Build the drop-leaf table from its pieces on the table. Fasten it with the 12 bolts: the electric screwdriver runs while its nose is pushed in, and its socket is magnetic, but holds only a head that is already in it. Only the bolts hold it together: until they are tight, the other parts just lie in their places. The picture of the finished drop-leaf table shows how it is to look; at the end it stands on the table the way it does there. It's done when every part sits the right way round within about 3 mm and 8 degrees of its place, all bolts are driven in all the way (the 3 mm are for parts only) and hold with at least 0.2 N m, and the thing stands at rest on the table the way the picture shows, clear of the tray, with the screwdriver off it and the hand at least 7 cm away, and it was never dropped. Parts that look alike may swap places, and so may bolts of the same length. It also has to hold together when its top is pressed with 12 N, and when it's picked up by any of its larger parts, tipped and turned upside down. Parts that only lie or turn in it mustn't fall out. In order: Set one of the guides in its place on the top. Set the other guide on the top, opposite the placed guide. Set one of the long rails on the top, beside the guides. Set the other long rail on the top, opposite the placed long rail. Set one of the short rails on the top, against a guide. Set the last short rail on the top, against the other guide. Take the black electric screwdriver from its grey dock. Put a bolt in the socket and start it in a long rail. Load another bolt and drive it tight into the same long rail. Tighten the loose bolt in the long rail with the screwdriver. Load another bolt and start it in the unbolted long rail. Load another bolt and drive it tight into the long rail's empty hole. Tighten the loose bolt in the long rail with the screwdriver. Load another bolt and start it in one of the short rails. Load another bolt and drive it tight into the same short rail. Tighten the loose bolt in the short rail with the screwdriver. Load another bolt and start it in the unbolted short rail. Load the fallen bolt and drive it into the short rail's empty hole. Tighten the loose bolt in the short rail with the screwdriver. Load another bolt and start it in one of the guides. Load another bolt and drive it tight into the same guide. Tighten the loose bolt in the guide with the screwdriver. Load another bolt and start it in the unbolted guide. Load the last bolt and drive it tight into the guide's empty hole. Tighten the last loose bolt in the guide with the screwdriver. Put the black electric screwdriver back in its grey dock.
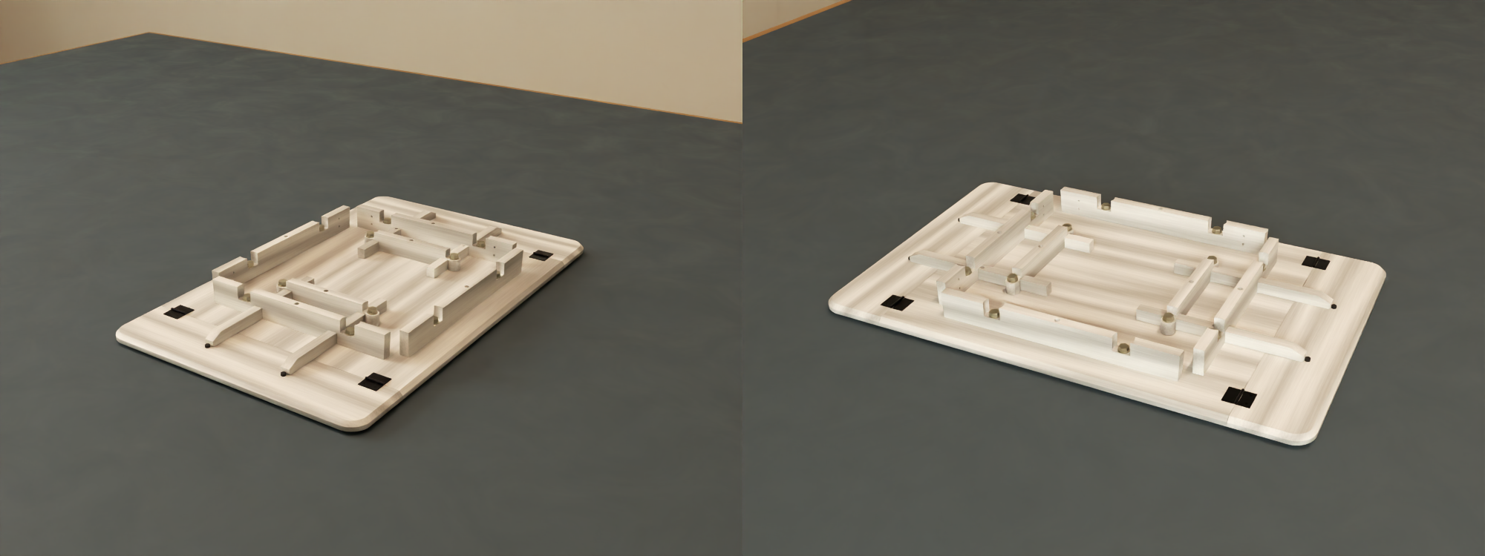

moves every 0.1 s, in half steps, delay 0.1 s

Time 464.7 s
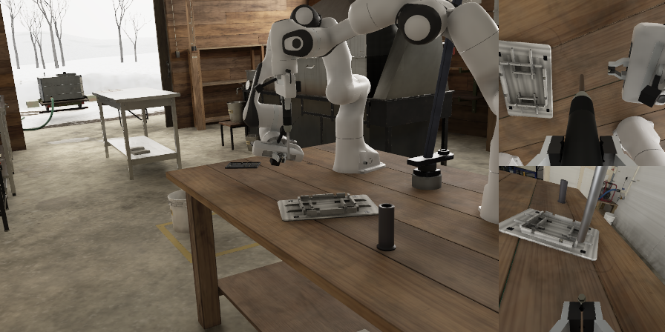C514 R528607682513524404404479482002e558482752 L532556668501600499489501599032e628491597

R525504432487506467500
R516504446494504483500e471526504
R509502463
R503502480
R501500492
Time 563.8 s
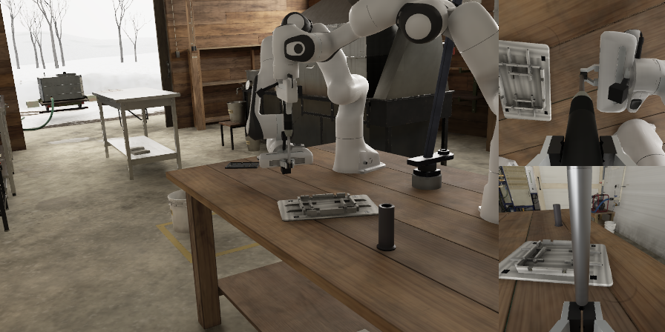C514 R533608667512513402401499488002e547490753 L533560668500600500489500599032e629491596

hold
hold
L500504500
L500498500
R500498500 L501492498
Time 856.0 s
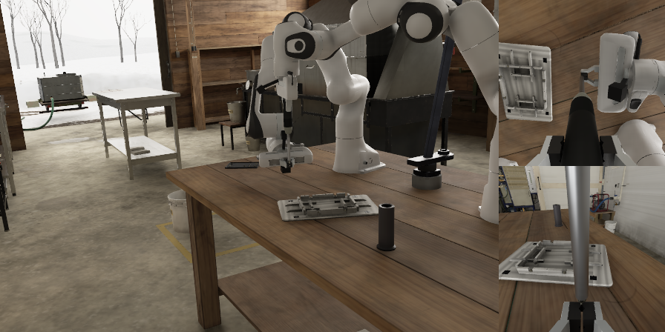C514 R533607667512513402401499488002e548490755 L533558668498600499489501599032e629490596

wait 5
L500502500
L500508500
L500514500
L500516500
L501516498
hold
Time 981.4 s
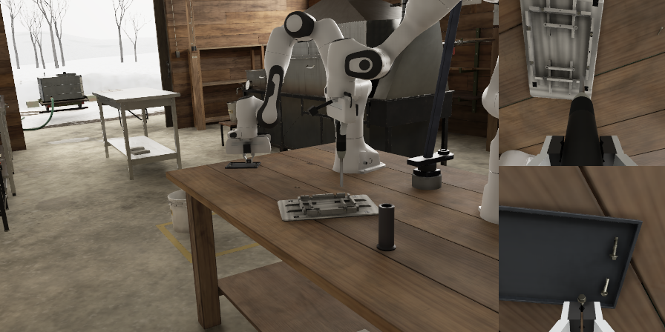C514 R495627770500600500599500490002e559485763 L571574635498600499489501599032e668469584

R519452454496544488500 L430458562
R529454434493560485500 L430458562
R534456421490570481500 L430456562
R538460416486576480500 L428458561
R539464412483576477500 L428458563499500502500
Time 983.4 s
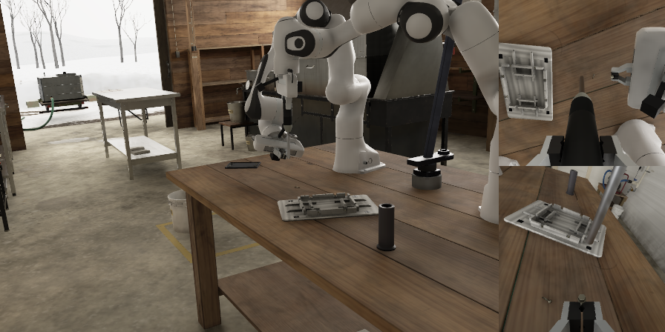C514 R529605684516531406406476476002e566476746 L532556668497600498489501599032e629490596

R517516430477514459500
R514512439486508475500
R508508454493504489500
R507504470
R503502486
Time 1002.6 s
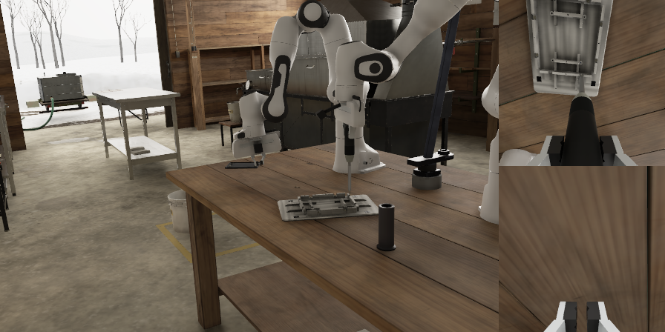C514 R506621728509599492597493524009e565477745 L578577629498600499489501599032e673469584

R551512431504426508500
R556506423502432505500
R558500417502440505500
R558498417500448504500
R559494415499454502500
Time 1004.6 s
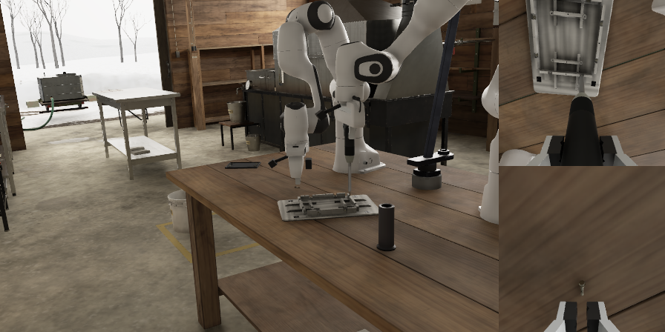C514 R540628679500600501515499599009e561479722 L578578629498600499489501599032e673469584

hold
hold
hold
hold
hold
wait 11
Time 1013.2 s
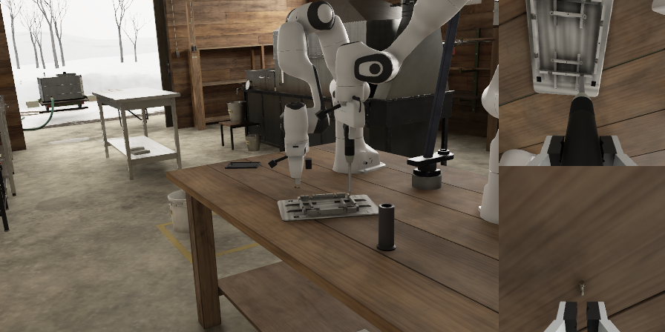C514 R540628679500600501515499599009e561479722 L578578629498600499489501599032e673469584

hold
hold
hold
hold
hold
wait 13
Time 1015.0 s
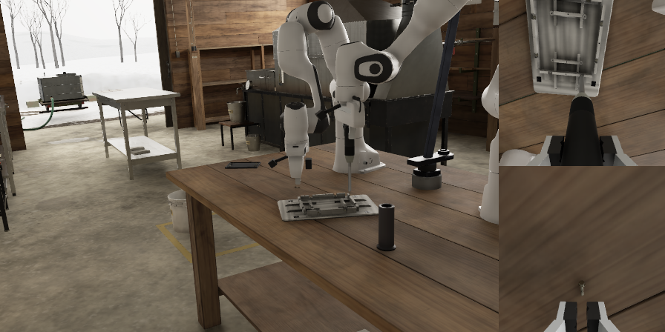C514 R540628679500600501515499599009e561479722 L578578629498600499489501599032e673469584

hold
hold
hold
hold
hold
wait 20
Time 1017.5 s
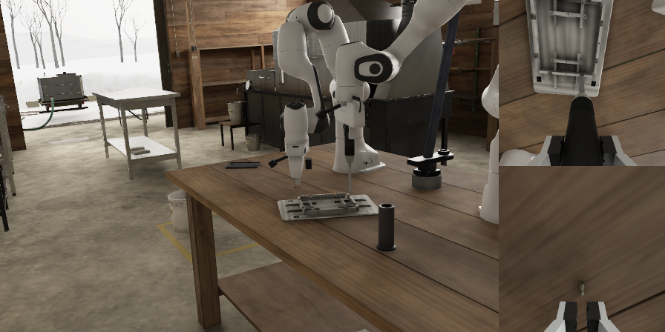C514 R540628679500600501515499599009e561479722 L578578629498600499489501599032e673469584

hold
hold
hold
hold
hold
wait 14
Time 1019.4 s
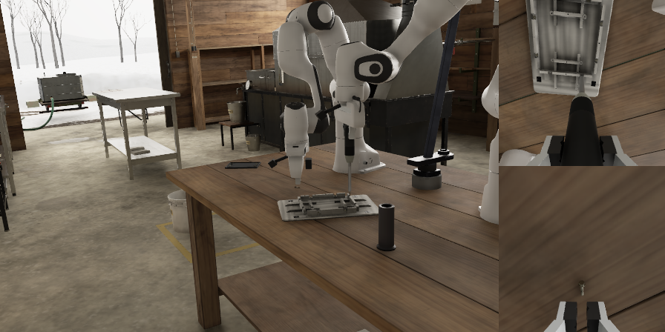C514 R540628679500600501515499599009e561479722 L578578629498600499489501599032e673469584

hold
hold
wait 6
R502504501
R502508501500498500500
R502510501
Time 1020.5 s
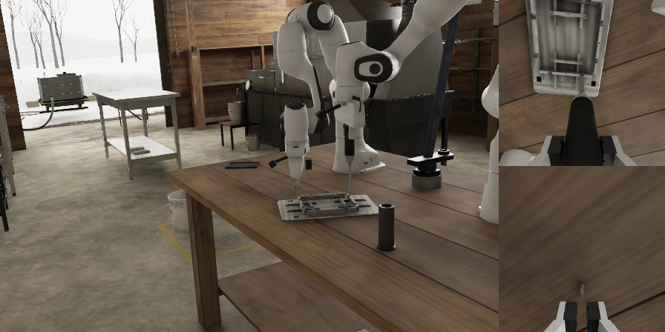C514 R541628679500600501515499599009e561479722 L578578629498600499489501599032e673469584

R502512501500498500500
R503512499500496500500
R500510500
R500508500
R500506500
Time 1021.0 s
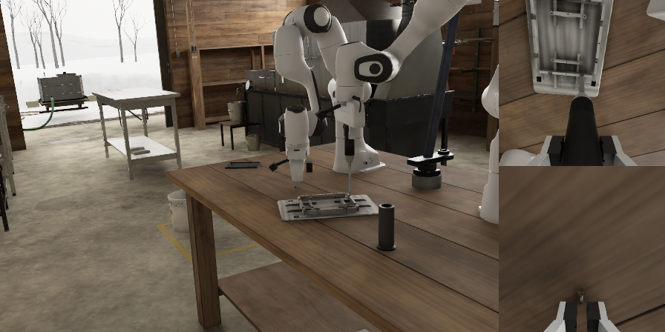C514 R541631679500600501513499599009e558482720 L578578629498600499489501599032e673469584

R501506498
R500506500
hold
hold
hold
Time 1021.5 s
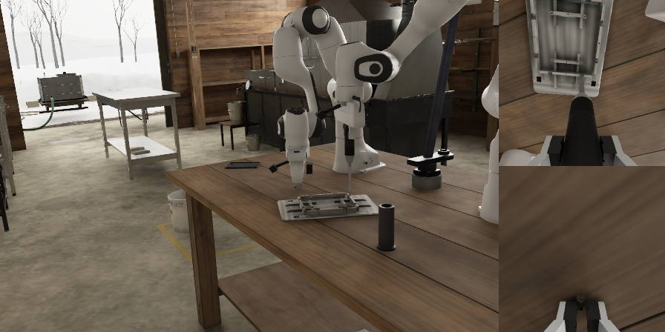C514 R541633679500600501513499599009e556483719 L578578629498600499489501599032e673469584

hold
hold
hold
hold
hold
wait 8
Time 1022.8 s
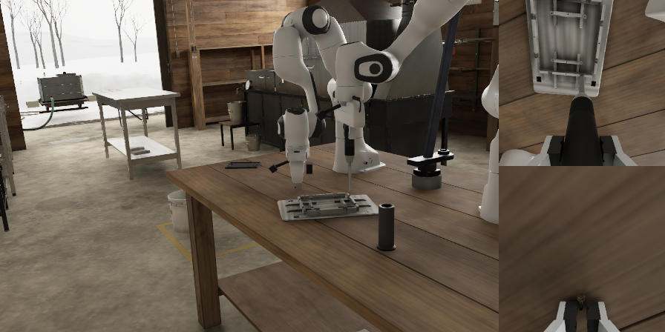C514 R541633679500600501513499599009e556483719 L578578629498600499489501599032e673469584

hold
hold
hold
hold
hold
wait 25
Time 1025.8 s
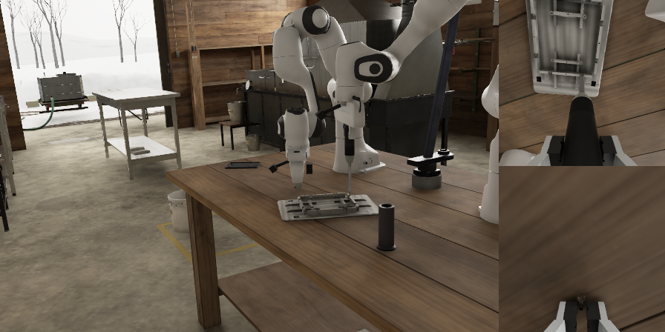C514 R541633679500600501513499599009e556483719 L578578629498600499489501599032e673469584

hold
hold
hold
hold
hold
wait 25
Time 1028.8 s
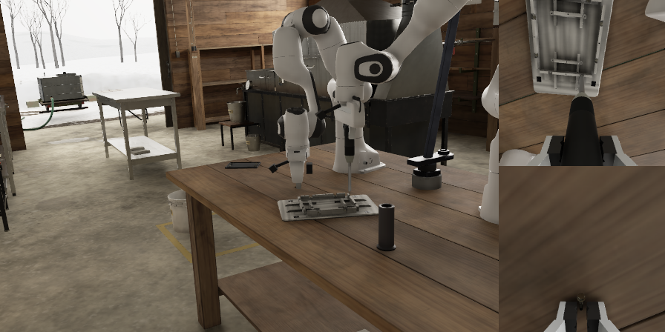C514 R541633679500600501513499599009e556483719 L578578629498600499489501599032e673469584

hold
hold
hold
hold
hold
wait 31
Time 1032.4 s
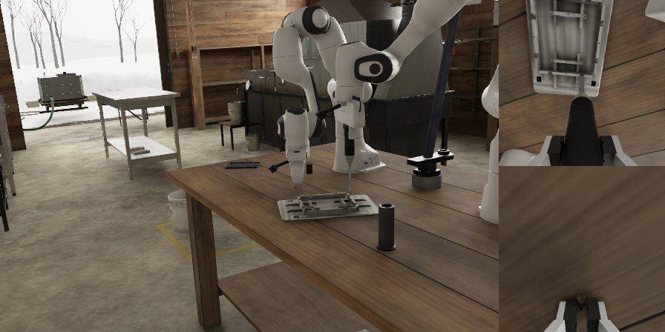C514 R541633679500600501513499599009e556483719 L578578629498600499489501599032e673469584

hold
hold
hold
hold
hold
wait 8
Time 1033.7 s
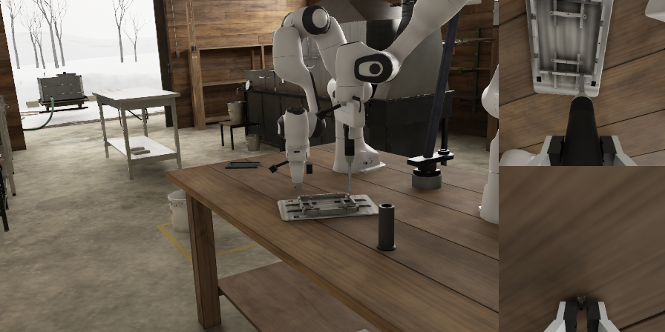C514 R541633679500600501513499599009e556483719 L578578629498600499489501599032e673469584

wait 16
L500502500
L500506500
L500508500
hold
L500500500
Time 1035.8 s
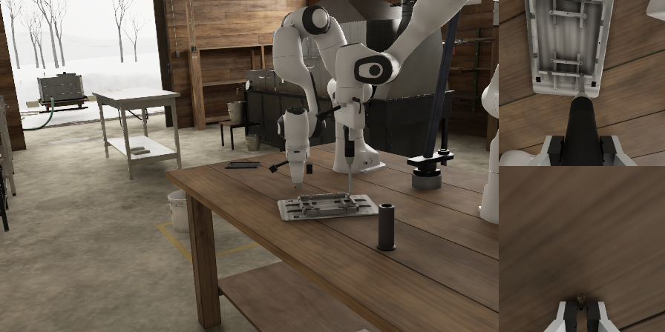C514 R541633679500600501513499599009e556483719 L578579629498600499489501599032e672469584

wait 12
L498498499
hold
hold
hold
hold
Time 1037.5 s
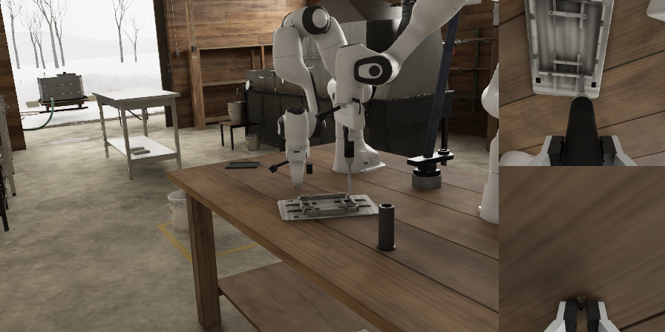C514 R541633679500600501513499599009e556483719 L578579629498600499489501599032e672469584

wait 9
L500500500
L500504500
L500506500
L500506500
L500506500
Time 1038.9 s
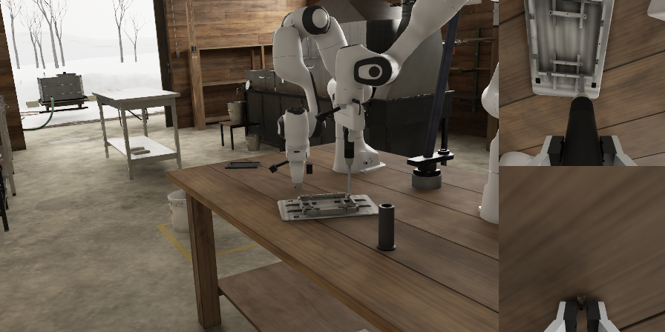C514 R541633679500600501513499599009e556483719 L578580629498600499489501599032e672469584

L500510500
L500498500
hold
hold
hold
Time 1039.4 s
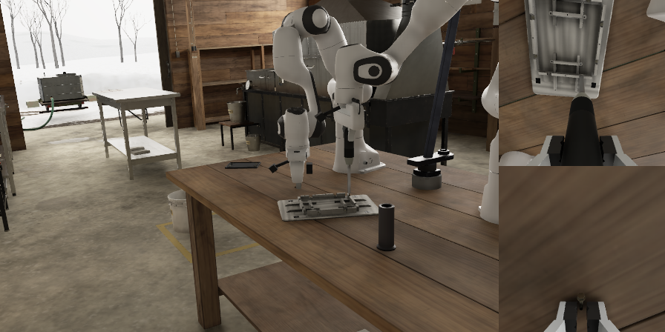C514 R541633679500600501513499599009e556483719 L578579629498600499489501599032e672469584

hold
hold
hold
hold
hold
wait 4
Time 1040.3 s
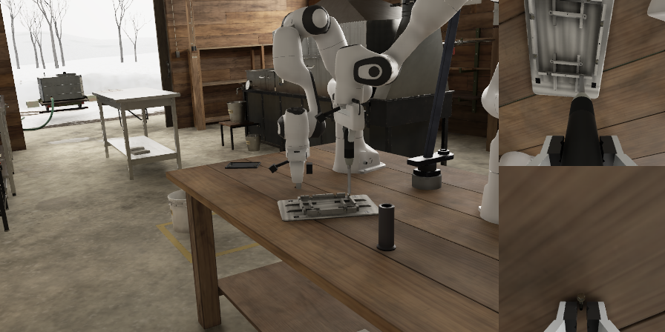C514 R541633679500600501513499599009e556483719 L578580629498600499489501599032e671469584

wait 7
L501498498
L503496499
L502494501
hold
hold
hold
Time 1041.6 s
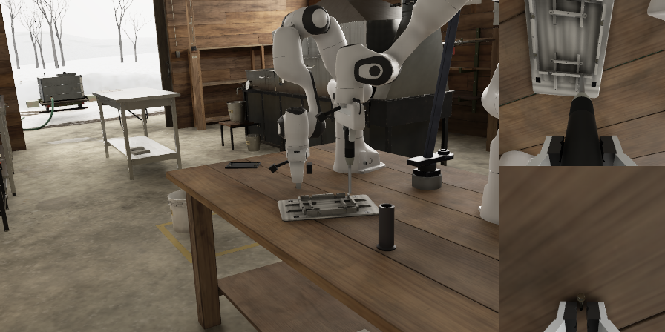C514 R541633679500600501513499599009e556483719 L578579629498600499489501599032e672469584

hold
hold
hold
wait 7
L500502500
L500506500
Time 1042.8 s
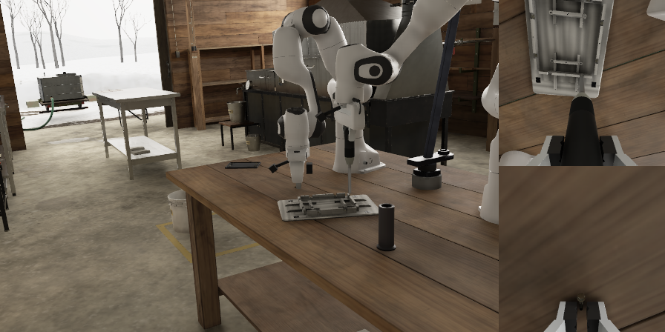C514 R541633679500600501513499599009e556483719 L578579629498600499489501599032e672469584

L500506500
L498504499
L498504499
L498504499
L500504500
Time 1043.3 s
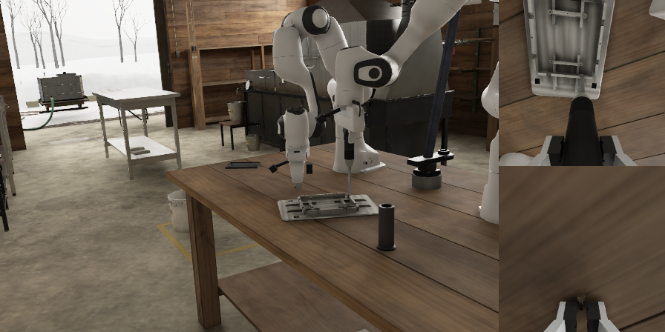C514 R541633679500600501513499599009e556483719 L578581629498600499489501599032e671469584

L500504500
hold
L500500500
L500500500
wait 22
R500500500500500500491
L500504500
L500506500
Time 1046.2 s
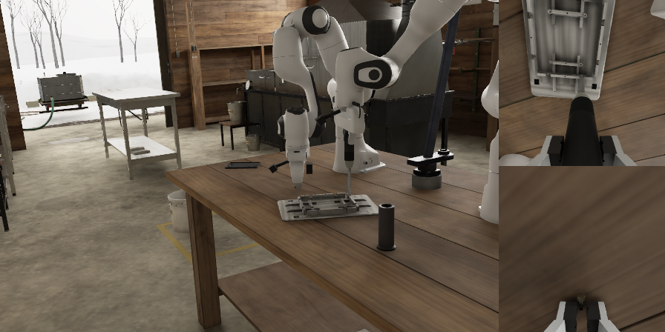C514 R541633679500600501513499599008e556483719 L578582629498600499489501599032e670469584

L500508500
hold
L501506498
hold
hold
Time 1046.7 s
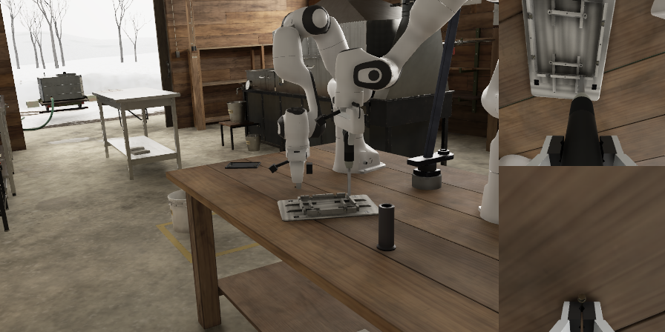C514 R541633679500600501513499599002e556483719 L578582629498600499489501599032e670469584

L502508501
hold
L503506499
L503500499
L503498499
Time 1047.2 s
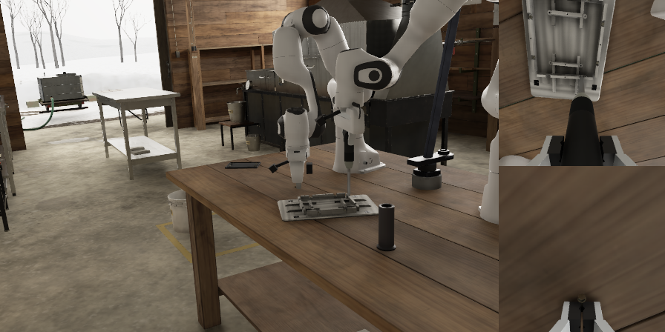C514 R541633679500600501513499599002e556483719 L578582629497600499489501599032e670469584

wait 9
L500502500
hold
hold
hold
L500500500
L500496500
L500494500
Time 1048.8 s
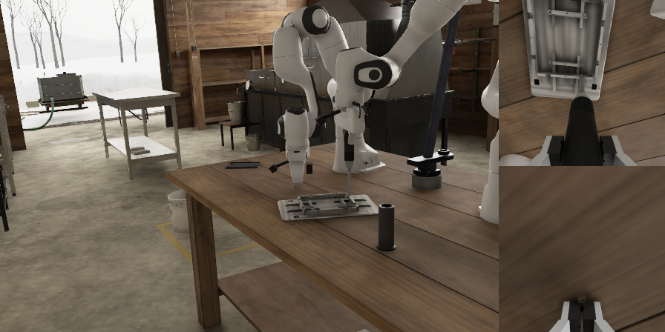C514 R541633679500600501513499599002e556483719 L578582628498600499489501599032e670469584

L500492500
hold
hold
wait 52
L500500500
hold
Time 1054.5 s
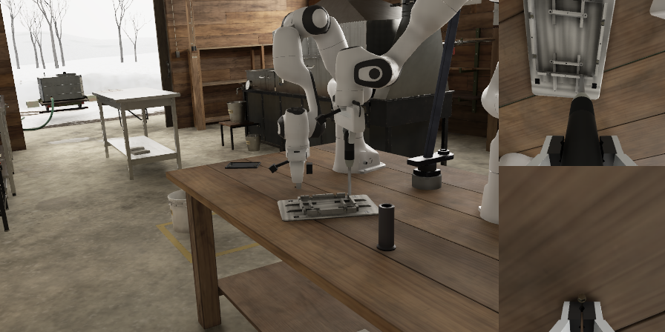C514 R541633679500600501513499599002e556483719 L578581628498600499489501599032e671469584

hold
L500500500
hold
L500502500
L500502500
L500504500
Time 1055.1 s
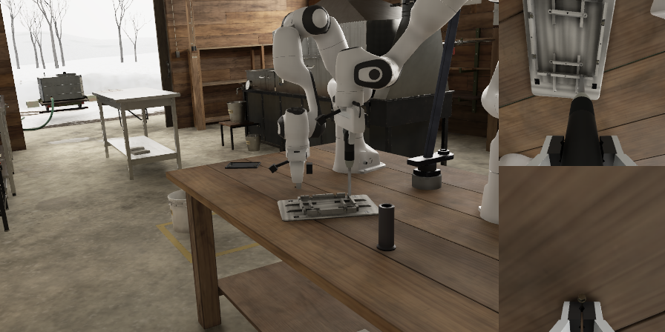C514 R541633679500600501513499599002e556483719 L578582628498600499489501599032e670469584

hold
hold
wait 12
L500504500
L500506500
L500508500
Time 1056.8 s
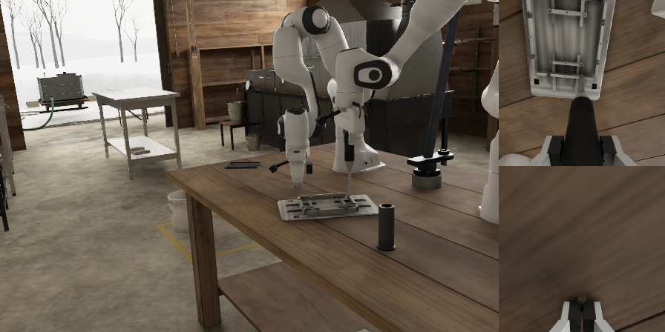C514 R541633679500600501513499599002e556483719 L578582629498600499489501599032e670469584

L500508500
hold
hold
hold
hold
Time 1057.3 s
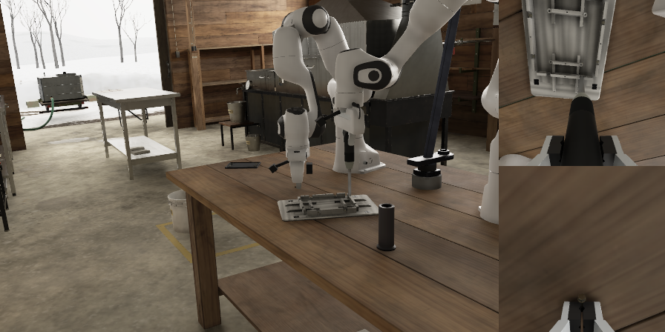C514 R541633679500600501513499599002e556483719 L578583629498600499489501599032e669469584

L500506500
hold
L501506498
hold
hold
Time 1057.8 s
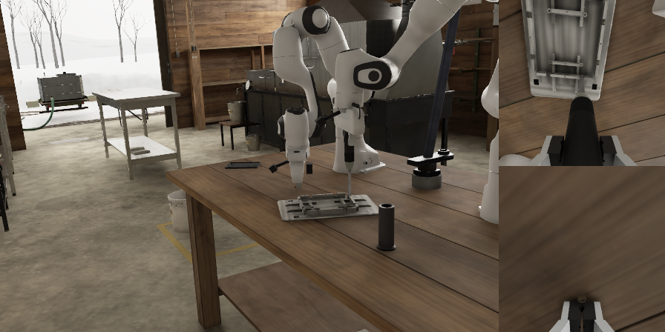C514 R541633679500600501513499599002e556483719 L578583628498600499489501599032e669469584

hold
L500500500
L500496500
hold
hold
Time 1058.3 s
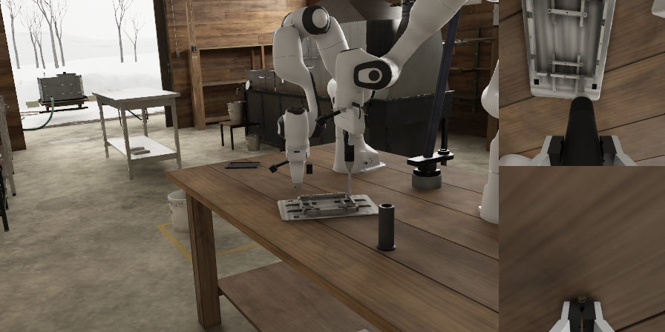C514 R541633679500600501513499599002e556483719 L578582628498600499489501599032e670469584

hold
hold
hold
hold
hold
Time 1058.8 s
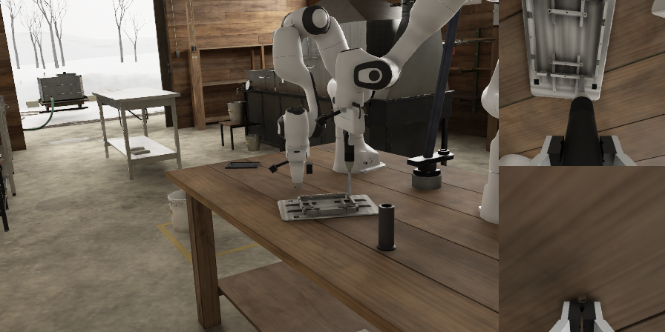C514 R541633679500600501513499599002e556483719 L578582628498600499489501599032e670469584

hold
hold
hold
hold
hold
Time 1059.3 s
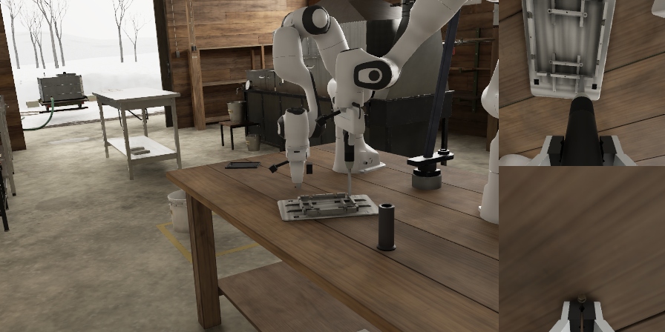C514 R541633679500600501513499599002e556483719 L578582628498600499489501599032e670469584

hold
hold
hold
hold
hold
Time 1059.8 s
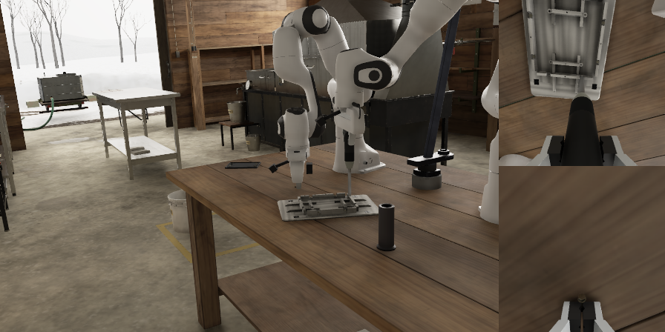C514 R541633679500600501513499599002e556483719 L578582628498600499489501599032e670469584

hold
hold
hold
hold
hold
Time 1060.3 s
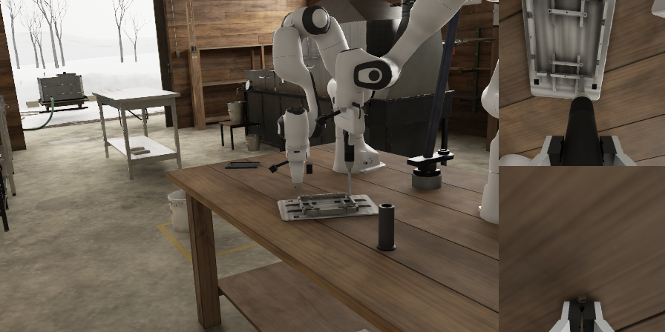C514 R541633679500600501513499599002e556483719 L578582628498600499489501599032e670469584

hold
hold
hold
hold
hold
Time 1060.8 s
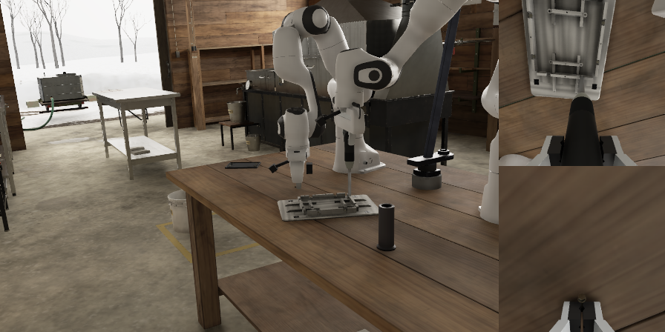C514 R541633679500600501513499599002e556483719 L578582628498600499489501599032e670469584

hold
hold
hold
hold
hold
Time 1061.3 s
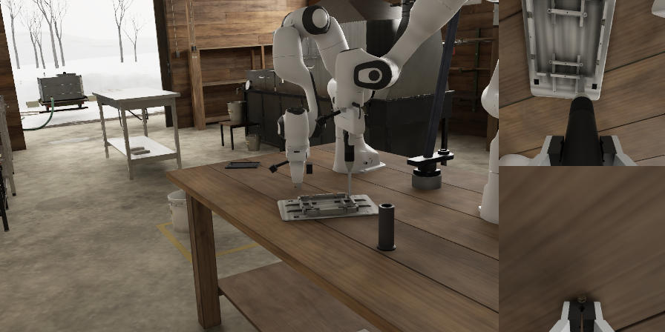C514 R541633679500600501513499599002e556483719 L578582628498600499489501599032e670469584

hold
L500496500
L500490500
L500482500
L499476502
